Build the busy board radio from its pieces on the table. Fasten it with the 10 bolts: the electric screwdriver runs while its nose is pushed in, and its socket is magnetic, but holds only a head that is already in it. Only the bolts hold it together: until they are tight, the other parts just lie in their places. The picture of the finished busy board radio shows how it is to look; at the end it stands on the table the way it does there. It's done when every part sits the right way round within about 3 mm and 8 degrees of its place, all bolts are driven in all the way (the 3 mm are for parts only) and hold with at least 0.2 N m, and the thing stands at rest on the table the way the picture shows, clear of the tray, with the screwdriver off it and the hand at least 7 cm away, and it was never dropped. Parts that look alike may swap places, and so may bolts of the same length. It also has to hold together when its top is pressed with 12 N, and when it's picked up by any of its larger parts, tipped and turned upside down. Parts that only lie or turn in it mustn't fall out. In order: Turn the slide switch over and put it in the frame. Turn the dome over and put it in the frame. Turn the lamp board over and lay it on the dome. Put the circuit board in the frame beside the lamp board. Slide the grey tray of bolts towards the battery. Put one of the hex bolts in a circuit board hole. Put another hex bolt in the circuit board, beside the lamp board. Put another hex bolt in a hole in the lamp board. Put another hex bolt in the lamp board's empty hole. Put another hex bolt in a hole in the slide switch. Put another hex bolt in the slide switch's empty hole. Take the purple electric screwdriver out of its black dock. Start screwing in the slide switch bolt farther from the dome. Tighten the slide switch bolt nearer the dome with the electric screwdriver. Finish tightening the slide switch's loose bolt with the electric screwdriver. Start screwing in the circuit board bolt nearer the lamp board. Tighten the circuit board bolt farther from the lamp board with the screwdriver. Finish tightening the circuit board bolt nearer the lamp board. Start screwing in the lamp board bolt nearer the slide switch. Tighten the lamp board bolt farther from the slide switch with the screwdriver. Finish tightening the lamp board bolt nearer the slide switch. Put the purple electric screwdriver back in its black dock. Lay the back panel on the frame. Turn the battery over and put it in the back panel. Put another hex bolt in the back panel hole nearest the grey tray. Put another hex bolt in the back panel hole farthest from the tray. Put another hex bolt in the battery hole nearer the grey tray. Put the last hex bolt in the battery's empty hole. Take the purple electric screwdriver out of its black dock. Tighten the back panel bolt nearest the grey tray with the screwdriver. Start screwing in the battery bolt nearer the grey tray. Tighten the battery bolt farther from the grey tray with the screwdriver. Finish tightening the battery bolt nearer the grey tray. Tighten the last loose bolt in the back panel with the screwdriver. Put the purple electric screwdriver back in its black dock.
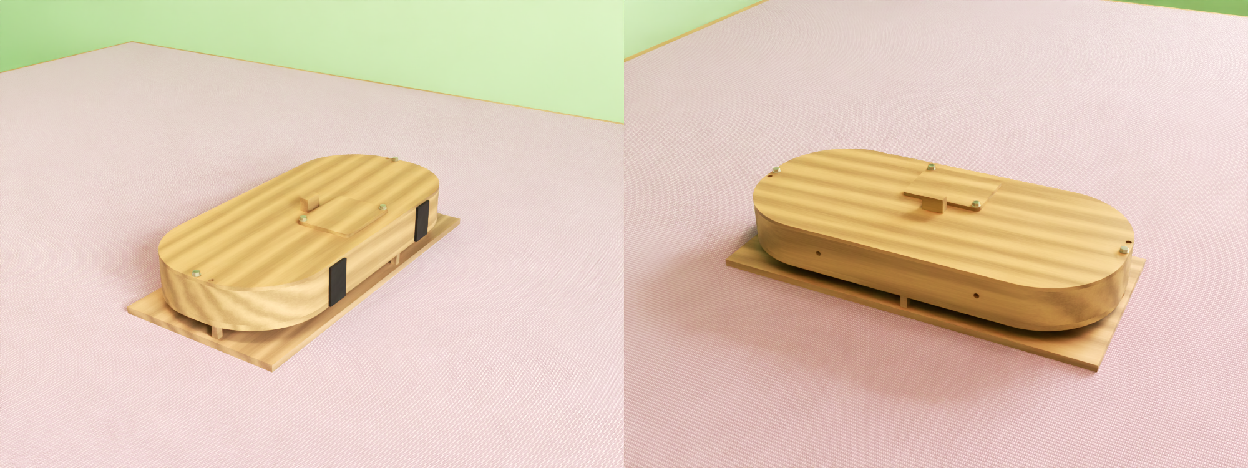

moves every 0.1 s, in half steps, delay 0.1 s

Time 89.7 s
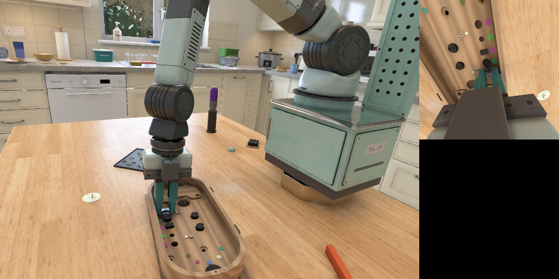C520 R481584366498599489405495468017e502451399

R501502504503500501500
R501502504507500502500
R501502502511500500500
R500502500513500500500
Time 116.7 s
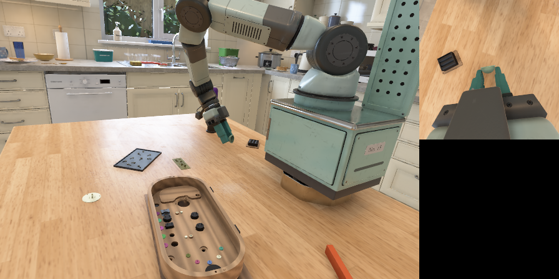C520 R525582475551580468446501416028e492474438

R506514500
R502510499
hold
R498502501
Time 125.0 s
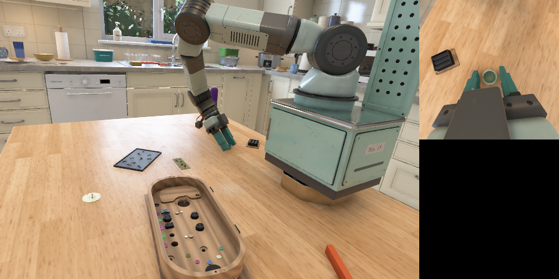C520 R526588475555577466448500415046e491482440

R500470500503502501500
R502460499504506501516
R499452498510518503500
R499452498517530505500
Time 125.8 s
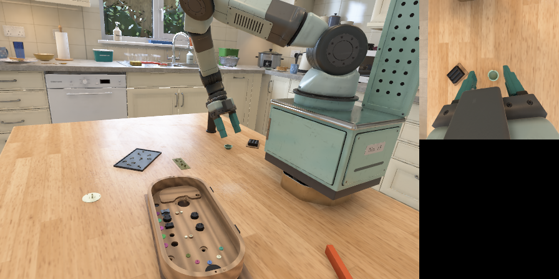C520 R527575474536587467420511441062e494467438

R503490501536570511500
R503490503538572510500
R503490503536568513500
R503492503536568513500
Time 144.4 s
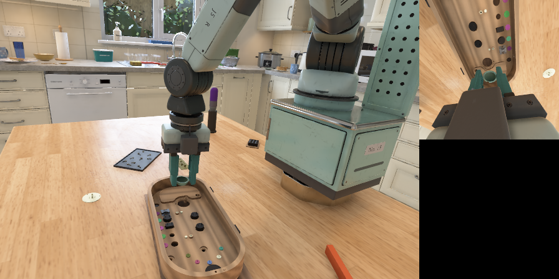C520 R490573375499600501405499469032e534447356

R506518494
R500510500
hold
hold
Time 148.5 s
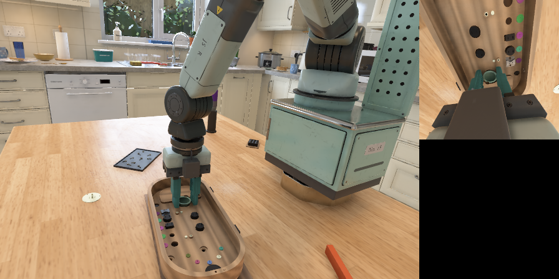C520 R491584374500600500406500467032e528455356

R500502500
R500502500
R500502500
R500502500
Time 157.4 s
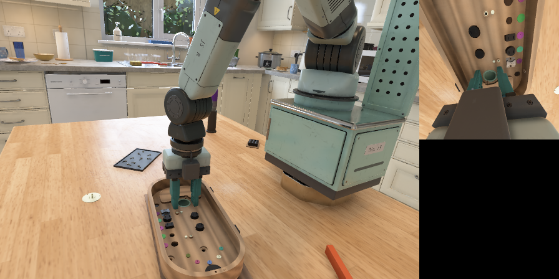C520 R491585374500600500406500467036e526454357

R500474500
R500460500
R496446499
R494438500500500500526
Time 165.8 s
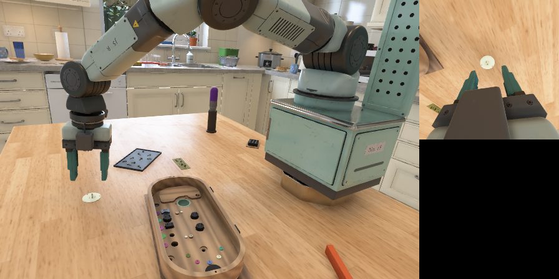C520 R433577385491600497403491476056e504475371

R492490494499482539500
R492490496501486538500e504440530
R492492496501486538500e488434568
R494492496503490531500e487448566
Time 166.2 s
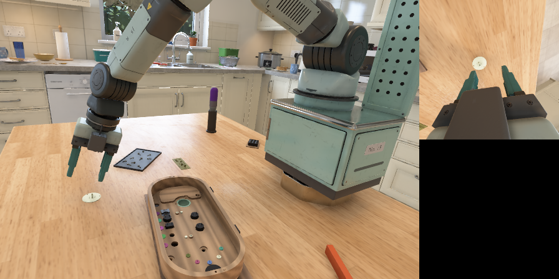C520 R431575384465593493413464465056e507463373

R498494501507496521500
R503502501510498516500e516506467
R500500500508498516500
R496496499507498519500
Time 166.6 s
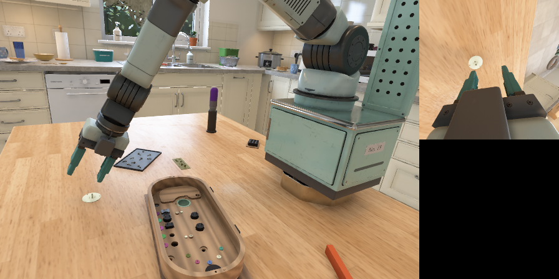C520 R431575384451587496421454460056e507457378

R492492496507498519500
R493494498507498519500
R494494502514500522500
R495494504530508532500
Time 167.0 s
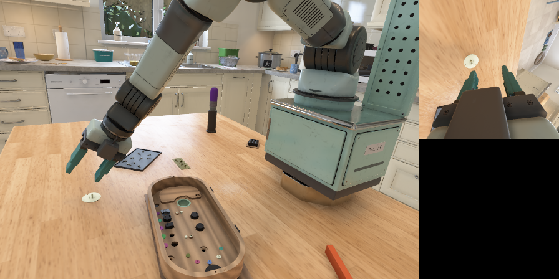C520 R430574384440580499428446457056e514465362

R494492502544516535500
R497492503556524527500
R500496506561530510500
R506500506561536493500
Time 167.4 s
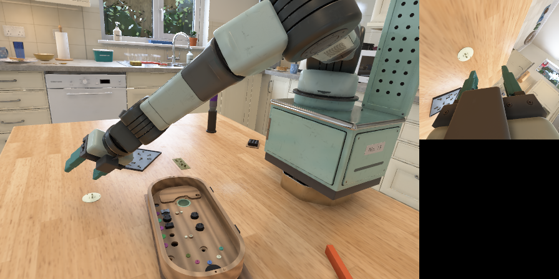C520 R429572385428562531432448448056e531486342

R511502507557538480500
R512504504549534470500
R510512503539530467500
R510522503530524470500
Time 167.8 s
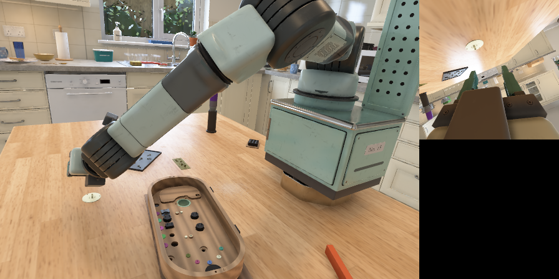C520 R432573386450553568414481452056e525488346

R508528504520516478500
R505530502512508487500
R501530502506504494500
R501524502501502497500
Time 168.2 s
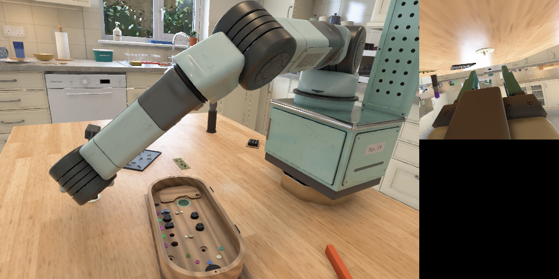C520 R433579386465550579408499460056e516498353

R500514500
hold
hold
hold
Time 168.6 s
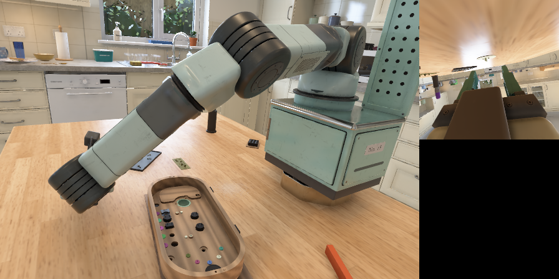C520 R433582386466550580408500461056e515501354

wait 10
R500502500
R500506500
R501512502
R501518502
R498522501500498500500
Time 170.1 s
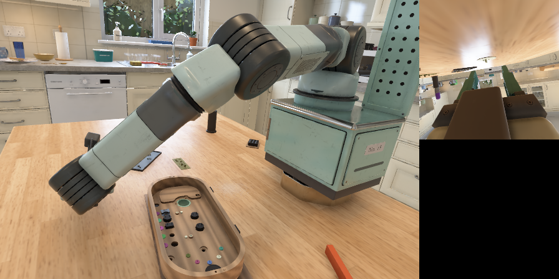C520 R433583386466550580408500461056e515502354

R498520501
R498514501
hold
hold
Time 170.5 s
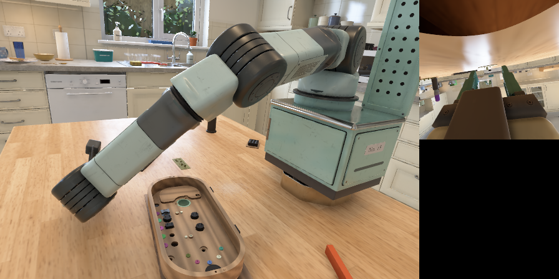C520 R433587386465550579408500460056e514506355

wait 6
R502502499
R502506499
R502508499
R500506500
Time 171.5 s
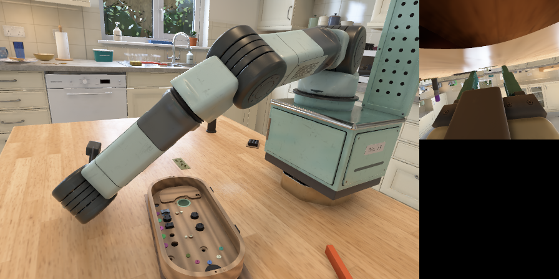C520 R433587386465550579408500460056e515506355

hold
R500504500498500501497
hold
R500502500498500501497
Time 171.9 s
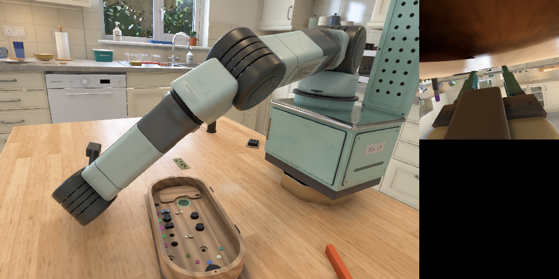C520 R433588386465550580408500460055e514507355

R499502498500500500497
R497502499500500500497
R497502499498500501497
R500502500498500501497
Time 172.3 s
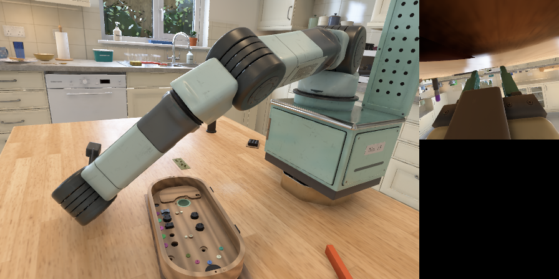C520 R433588386465550580408500460049e514507355

R500502500500500500497
R500502500500498500497
R500502500500498500497
R500502500500500500497
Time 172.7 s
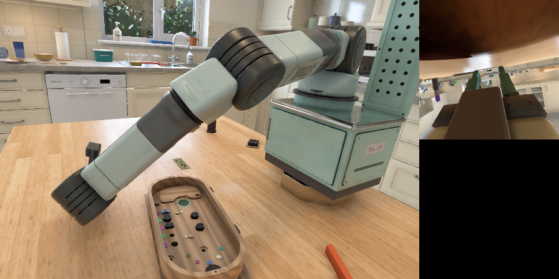C520 R433588386465550579408500460043e514506355

hold
R500502500498500501497
hold
R500502500500500500497
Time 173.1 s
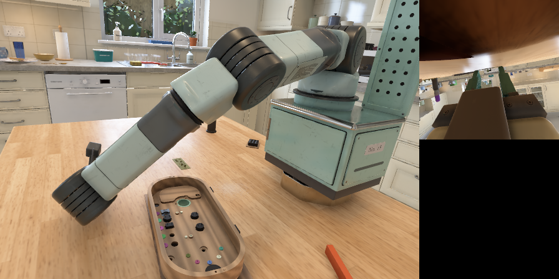C520 R433588386465550579408500460041e515506355

hold
hold
hold
Re487488511
hold
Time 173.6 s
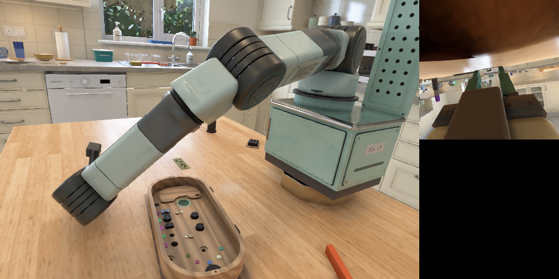C520 R433588386465550579408500460041e514507355

hold
hold
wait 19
R501498502
R501492502
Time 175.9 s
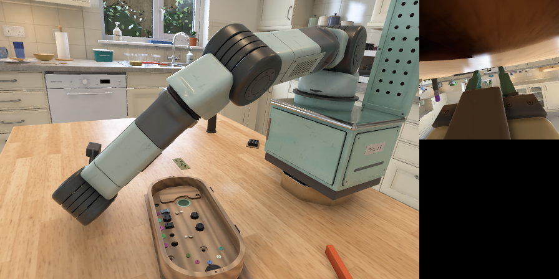C520 R433588386465550579408500460041e513505357

R501482502496500501500
R502474499489502504500
R503470501476504509500
R503472501460508512500
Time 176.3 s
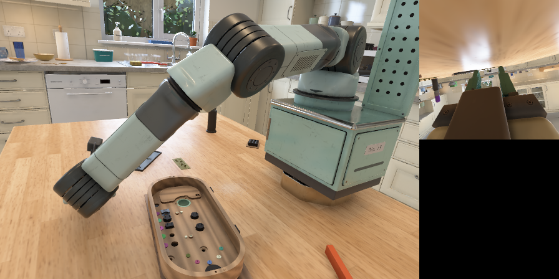C520 R433585386465552578408497460041e513500356

R501476504442512516500
R503484501426516520500
R503490501416522521500
R503496497411524519500
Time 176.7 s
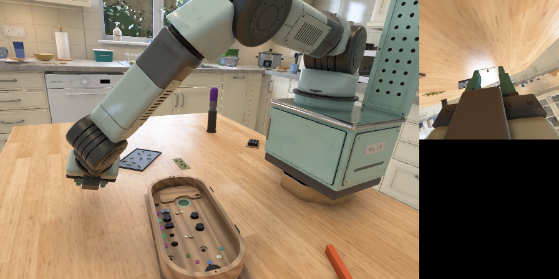C520 R434580387463574556407474473041e513479358

R501500497411526517500
R501502497411526513500
R501502496412526510500
R499500496414524509500e441472704
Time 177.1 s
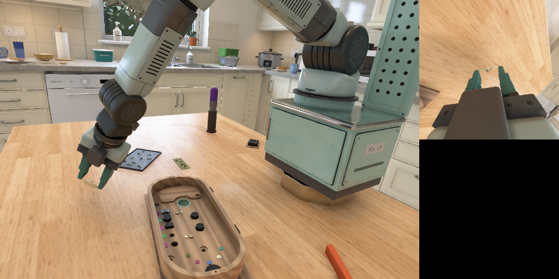C520 R434580386458590512411457513041e505460379

R500500494415524507500e452504704
R501502496414522503500e462538715
R502504495415520500500
R499506498426516501500
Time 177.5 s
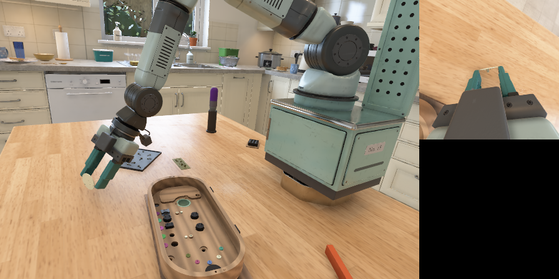C520 R435580385452581467419472551041e495459419

R497510499439512503500
R496514501458508502500
R497518503473506501500
R498516501487502500500
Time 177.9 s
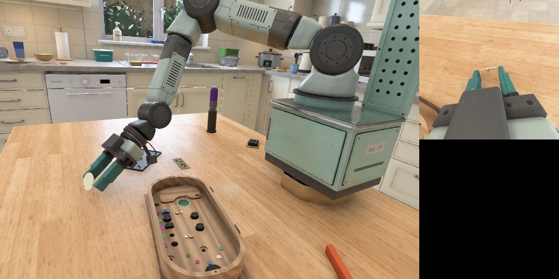C520 R434582385446561441425496566041e495476451

R501514502
R500506500
hold
hold
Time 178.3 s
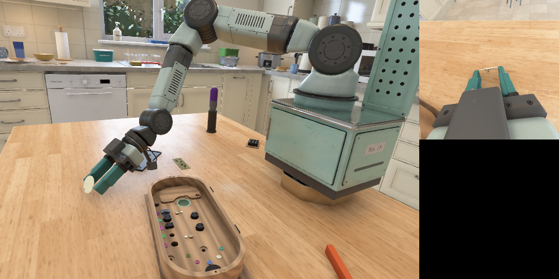C520 R434584385445557439425500566041e495482455

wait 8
R500502500500500500490
R500504500500500500490
R500508500500500500490
R500512500
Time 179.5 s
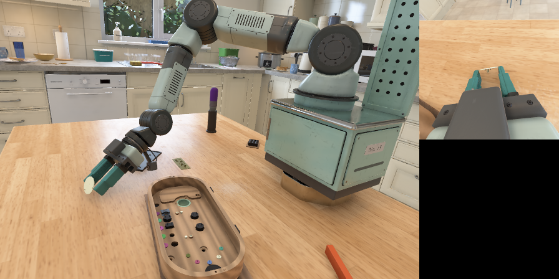C520 R434585385446557439425500566041e495482454

R500514500
R500510500
R500506500500500500514
R500504500500500500505
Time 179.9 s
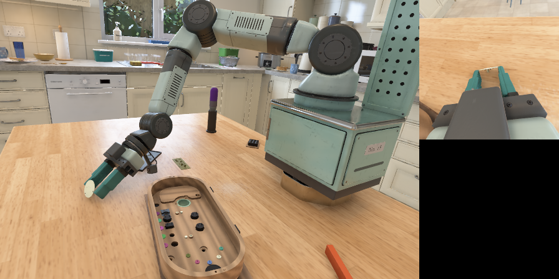C520 R434587385446557439425500566041e495484454

hold
R500500500500500500505
hold
hold
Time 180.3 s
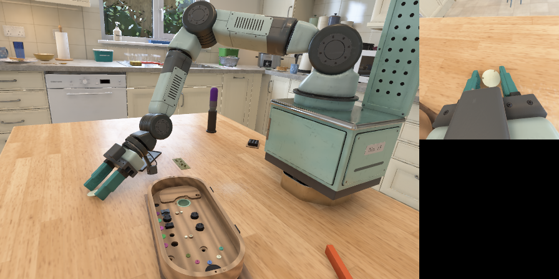C520 R434588385446557439425500566046e495485454

hold
hold
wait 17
R500494500
R500486500
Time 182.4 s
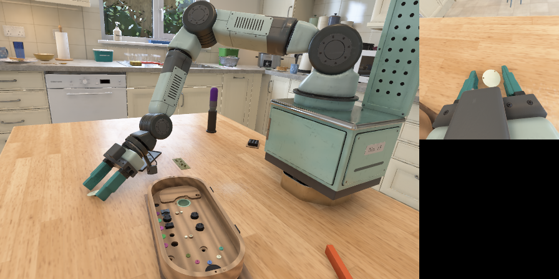C520 R434587385446557439425500566056e495485454

R500472500502500499500
R502460499506498500506
R499454498518492502500
R497454499532486501500
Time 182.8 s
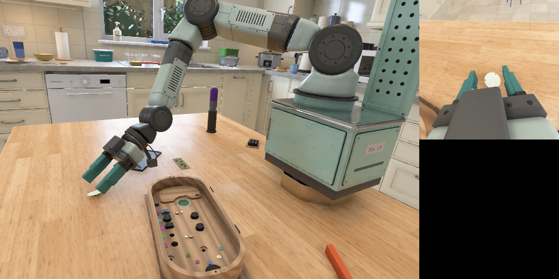C520 R434581385446559440425498566062e495479453

R498466501547478502500
R496480501560470502500
R496490501566462500500
R495494504566456495500
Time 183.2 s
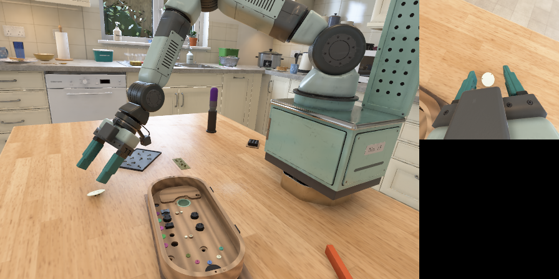C520 R434575385455577455415476546062e496462438

R498496505566450494500
R497496503561446491500
R498494501553440488500
R496494501547436483500
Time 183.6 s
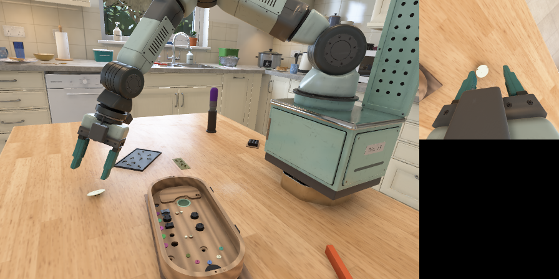C520 R433574386471594480405470500062e496460433

R498494501540432481500
R499494496533430480500
R499500498522434479500
R499508498514444480500
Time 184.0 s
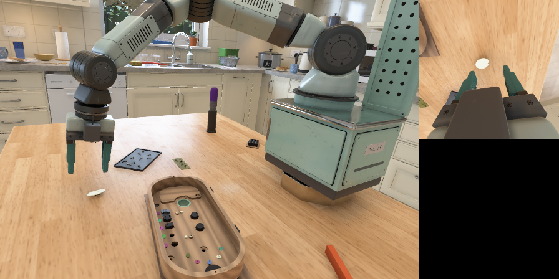C520 R433572385490599496415489449062e492469432

R499518498507456485500
R499522496503470490500
R499524498502482495500
R498518501
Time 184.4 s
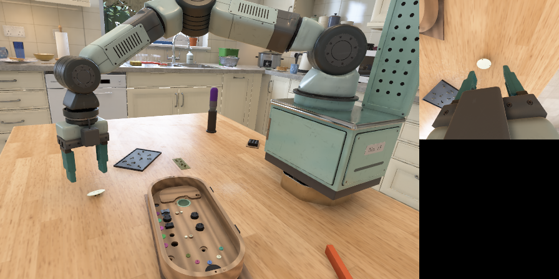C520 R433576385500600500432500426062e490477429

R498512501
R498506501
R500502500
hold
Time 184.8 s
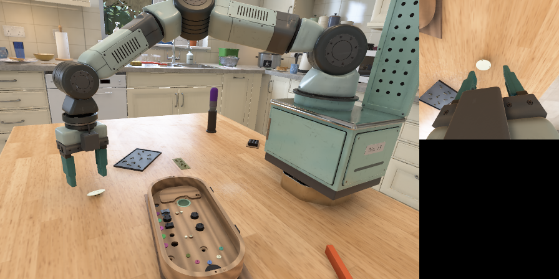C520 R432578385500600500434501425062e489480428

hold
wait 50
R500500500498500501497
R503504501497500497500
R504508505493502492500
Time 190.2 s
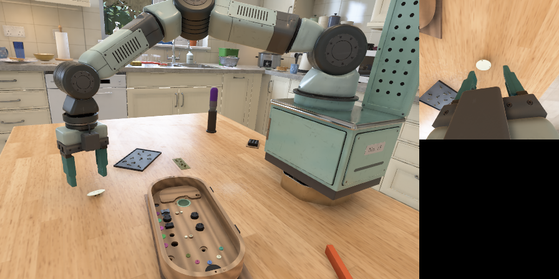C520 R432578385500600500434500425062e489480428

R505516509486504484500
R507522513479504478497
R508526512476504475500
R508526510477504476500
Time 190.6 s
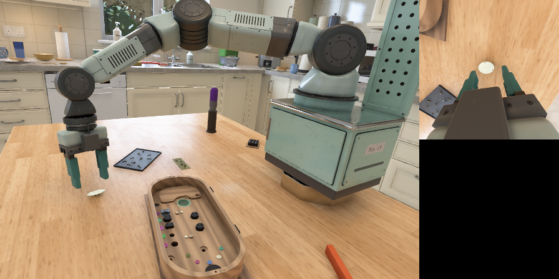C520 R434582387512599489432500427056e489486432

R507528508483502481500
R507524502487502488500
R506518498
R502512499497500499503
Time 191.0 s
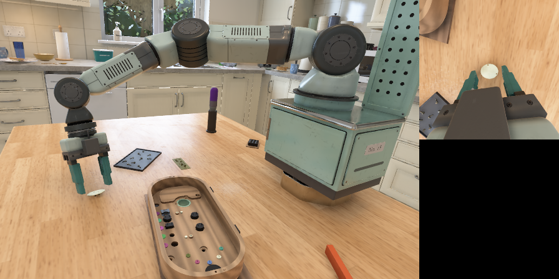C520 R435587388524594477430500428056e488498434

hold
hold
R500500500502500499497
hold
